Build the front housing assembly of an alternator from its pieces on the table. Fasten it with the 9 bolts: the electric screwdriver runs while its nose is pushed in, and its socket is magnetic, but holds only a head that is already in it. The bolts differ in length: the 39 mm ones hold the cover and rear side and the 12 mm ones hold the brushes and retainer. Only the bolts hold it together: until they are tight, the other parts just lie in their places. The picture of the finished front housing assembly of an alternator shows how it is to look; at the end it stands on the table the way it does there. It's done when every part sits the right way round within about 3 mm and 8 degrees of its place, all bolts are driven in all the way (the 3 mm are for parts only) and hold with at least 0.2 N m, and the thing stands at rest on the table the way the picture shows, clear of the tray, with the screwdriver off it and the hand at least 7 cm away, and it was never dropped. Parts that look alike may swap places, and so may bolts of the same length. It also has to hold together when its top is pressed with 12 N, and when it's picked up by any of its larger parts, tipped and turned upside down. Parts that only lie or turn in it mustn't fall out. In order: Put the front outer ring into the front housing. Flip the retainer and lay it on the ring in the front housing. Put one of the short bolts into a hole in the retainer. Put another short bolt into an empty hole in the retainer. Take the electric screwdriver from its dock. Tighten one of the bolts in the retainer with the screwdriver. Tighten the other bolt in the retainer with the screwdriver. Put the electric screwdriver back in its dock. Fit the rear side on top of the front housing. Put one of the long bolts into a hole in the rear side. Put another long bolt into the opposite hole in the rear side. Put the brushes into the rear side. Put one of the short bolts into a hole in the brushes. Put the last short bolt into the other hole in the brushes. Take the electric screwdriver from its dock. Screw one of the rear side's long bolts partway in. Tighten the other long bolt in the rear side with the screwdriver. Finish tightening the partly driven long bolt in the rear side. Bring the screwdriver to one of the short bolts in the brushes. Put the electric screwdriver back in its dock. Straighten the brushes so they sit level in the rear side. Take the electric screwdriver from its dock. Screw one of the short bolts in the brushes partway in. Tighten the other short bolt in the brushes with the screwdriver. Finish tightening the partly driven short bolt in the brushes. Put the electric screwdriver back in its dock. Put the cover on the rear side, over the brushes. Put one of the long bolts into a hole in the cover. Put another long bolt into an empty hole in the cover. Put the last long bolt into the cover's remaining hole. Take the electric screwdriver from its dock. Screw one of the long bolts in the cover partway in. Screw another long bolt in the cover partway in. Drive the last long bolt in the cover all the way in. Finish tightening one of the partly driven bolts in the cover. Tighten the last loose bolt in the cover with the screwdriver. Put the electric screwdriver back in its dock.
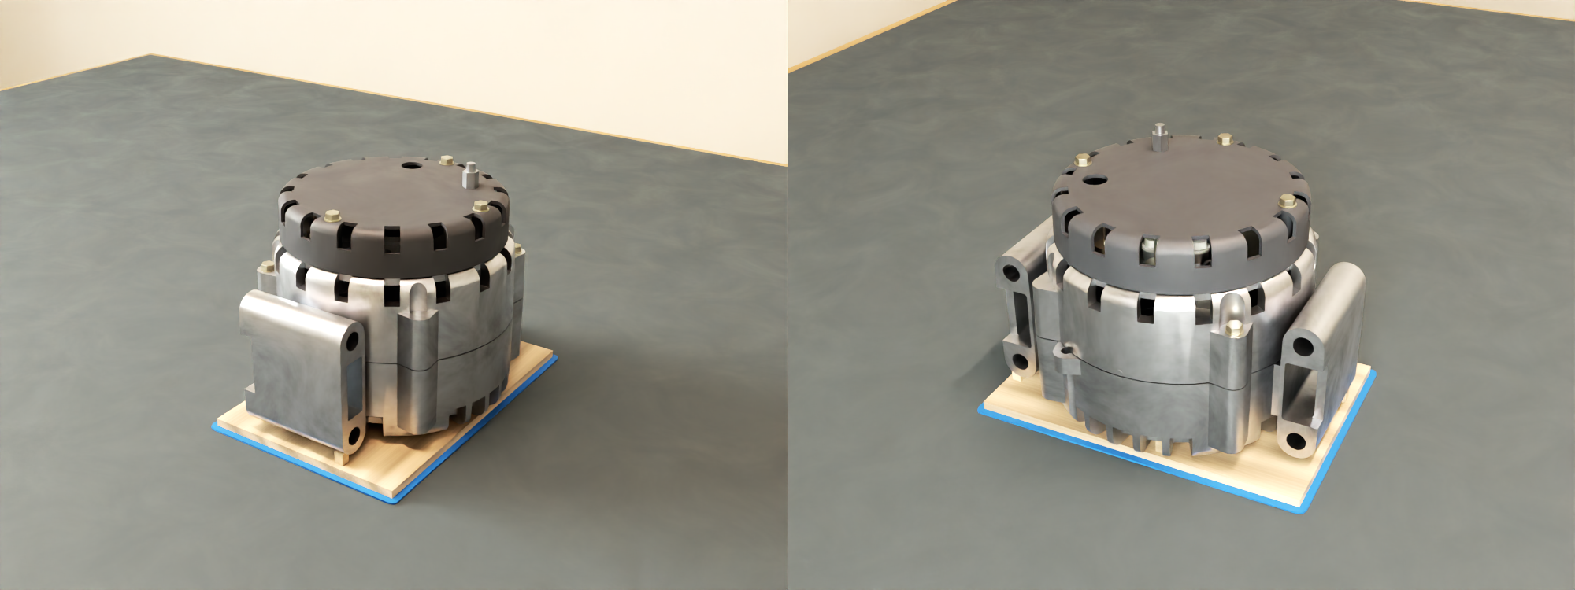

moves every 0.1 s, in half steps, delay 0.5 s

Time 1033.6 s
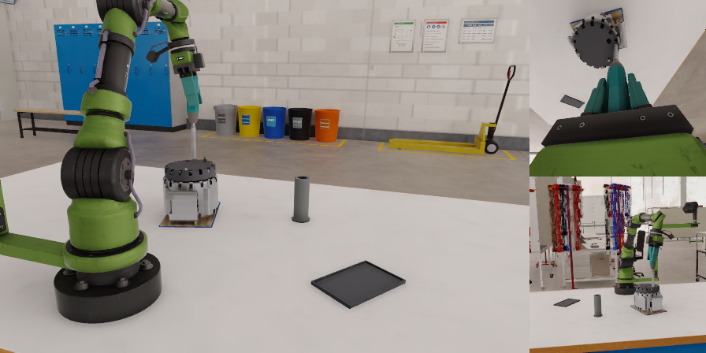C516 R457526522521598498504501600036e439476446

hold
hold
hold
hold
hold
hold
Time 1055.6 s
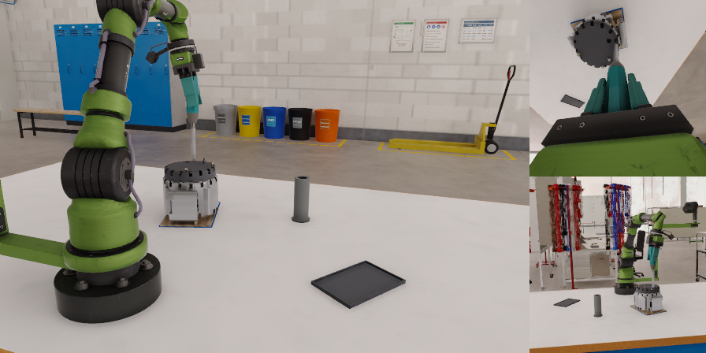C516 R457527522521598497504502600036e439476446

hold
hold
hold
R500506500
hold
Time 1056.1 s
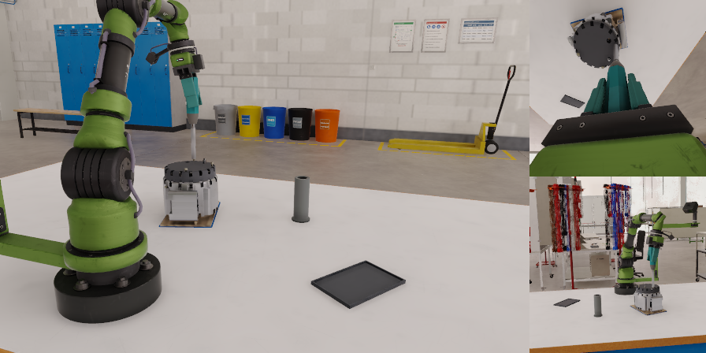C516 R457527522521598497504502600036e439476446

hold
hold
hold
hold
hold
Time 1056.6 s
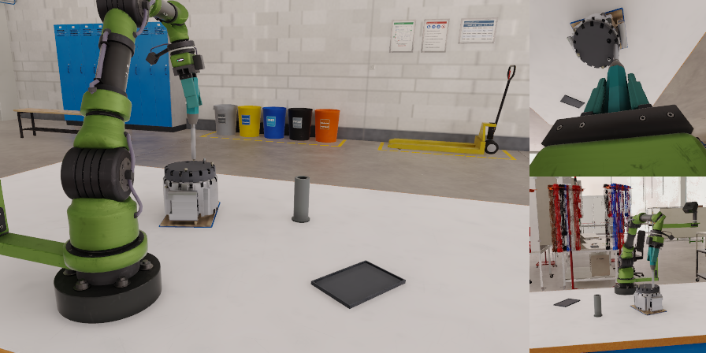C516 R457527522521598497503502600036e439476446

hold
hold
hold
hold
hold
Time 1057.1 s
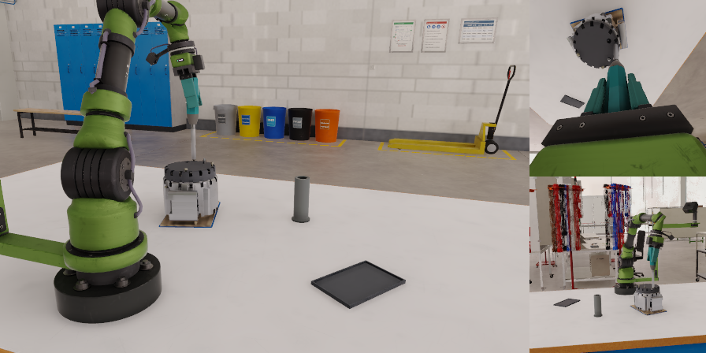C516 R457528522521598497503502600036e439476446

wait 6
R500504500
R500500500
R500498500
hold
R500500500
hold
hold
hold
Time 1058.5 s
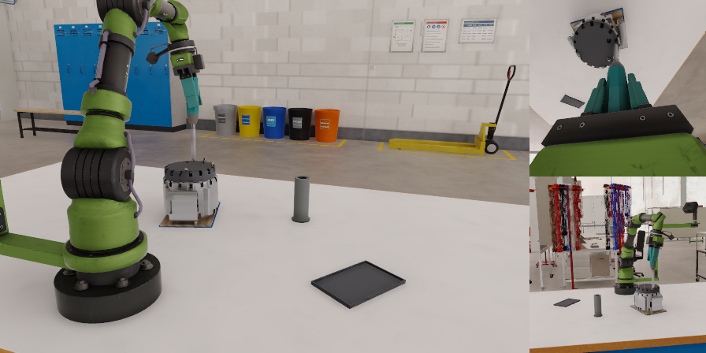C516 R457527522521598497504502600036e439476446

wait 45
R500498500
R500490500
R502480498
R508470492
R515472479
R528484459
R539494445
R542498440
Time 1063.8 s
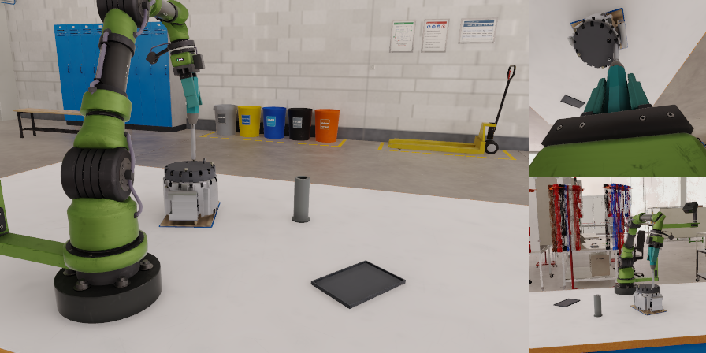C516 R457527522520598497504502600036e439476446

R540500443
R528504457
R518506475
R509504490
hold
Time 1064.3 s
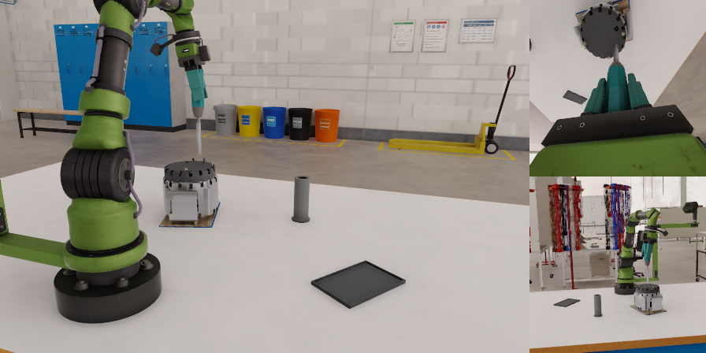C516 R463522514521598497504502600036e440472439

R498498500
hold
hold
hold
hold
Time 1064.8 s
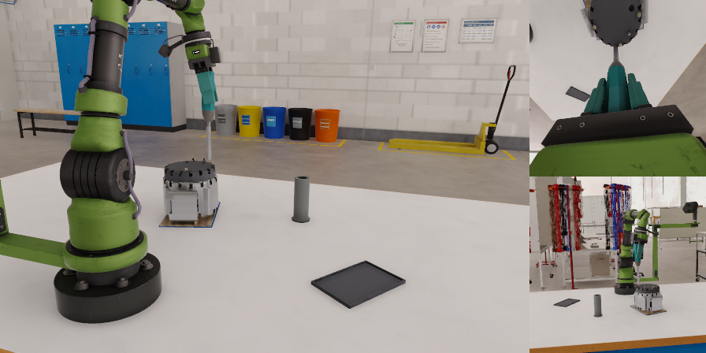C516 R469523504520598497504502600036e441469430

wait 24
R502498502
R503500507
R504502511
R505502513
R503502513
R502502511
R501502506
hold
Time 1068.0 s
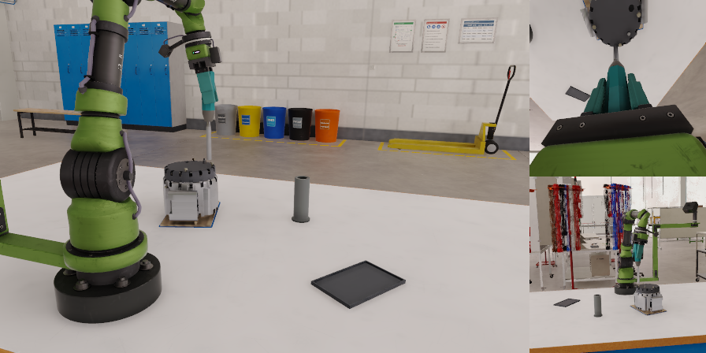C516 R470523505521598497504502600036e441469431

hold
hold
hold
hold
R500500500
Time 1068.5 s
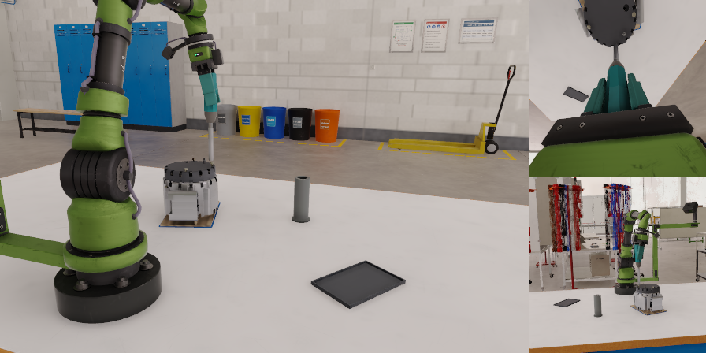C516 R470524508521598497504502600036e441470434

R500502500
R500502500
R500502500
hold
R500502498
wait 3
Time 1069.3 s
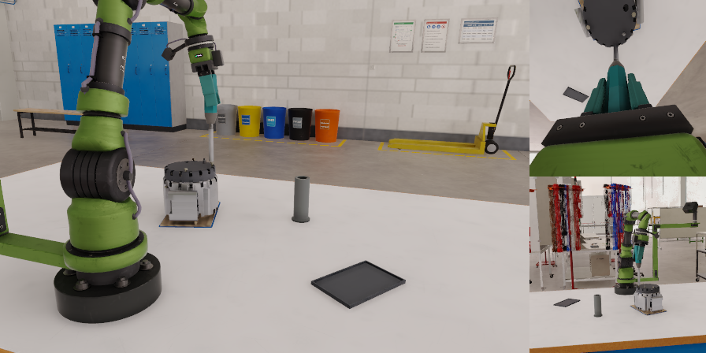C516 R470525508521598497504502600036e441470434

hold
hold
hold
hold
hold
